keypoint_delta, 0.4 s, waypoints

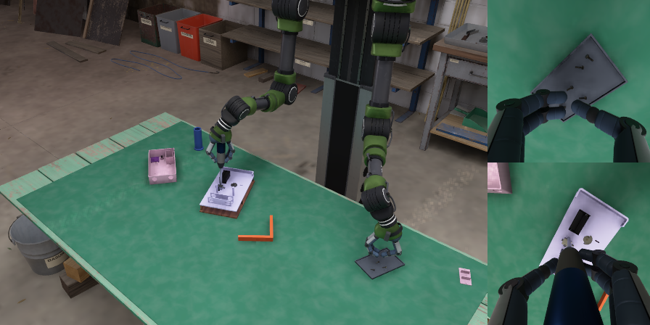R -108 1048 1625, -4 100 0, 95 4 30, 25, tips 0 -21 144, 12 22 145, -12 21 146. L 463 1189 1203, -12 99 -2, 93 10 -36, 5, tips 0 12 129, 12 -11 131, -12 -11 130. Base. Camera 1231, -1 55 84, 100 1 0

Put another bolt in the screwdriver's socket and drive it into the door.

R500515500516501507488499498t500518493i500484495m500486496 L499500500505500498496500501t500500500i500500500m500500500 B500500500
